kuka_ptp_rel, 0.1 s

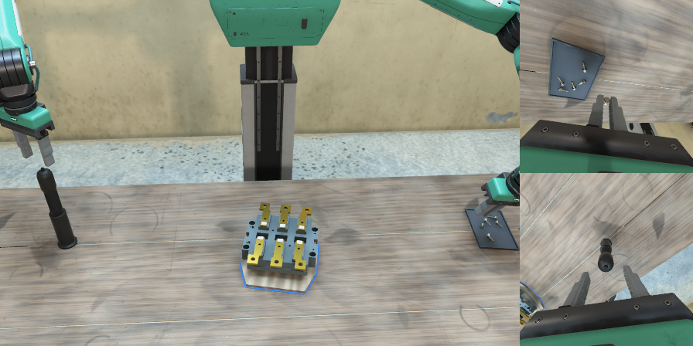R joints 59 93 -79 113 -97 71 -129, 407 -546 270, 0 0 -100, -50 -86 0, 58. L joints 42 65 -71 78 -86 80 12, 444 499 93, -36 -23 -90, 11 -97 21, 11. Torso joints 797. Camera 1298 -93 864, -80 4 -60, 5 100 0

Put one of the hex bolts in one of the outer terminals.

L: PTP_REL {A1 -0.11, A2 0.52, A3 0.73, A4 3.49, A5 0.49, A6 -0.93, A7 -2.26}
L: GRIP(0.3)
